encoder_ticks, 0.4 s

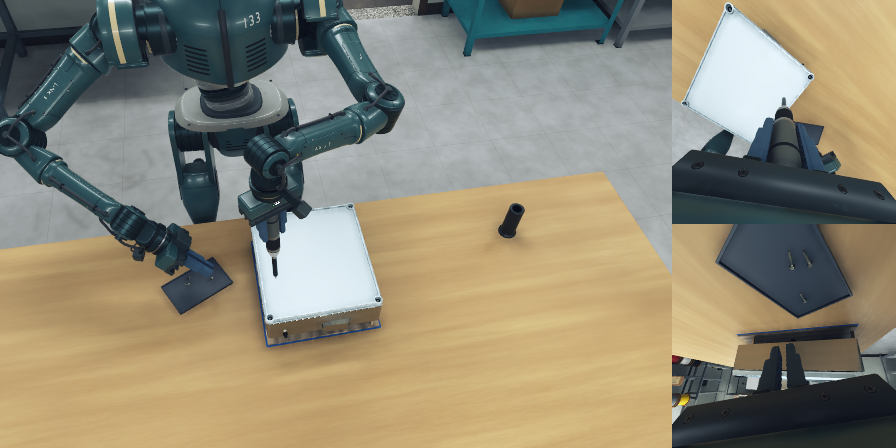R joints 42 52 -74 102 85 -33 124, 434 -114 852, 23 68 -70, -97 12 -20, 8. L joints 84 15 -75 78 81 -102 86, 512 39 1064, 1 0 -100, 41 -91 0, 30. Torso joints 466. Base. Camera 1211 -20 1978, -60 16 -79, 21 98 4
2521,2643,1211,3205,3021,1671,3455,8,3002,2214,1196,2936,2968,889,3022,30,466,0,0,2048

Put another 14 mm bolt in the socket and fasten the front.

2668,2513,1099,3209,2763,1298,3649,9,3011,2325,1193,2905,2981,903,2639,0,466,0,0,2048
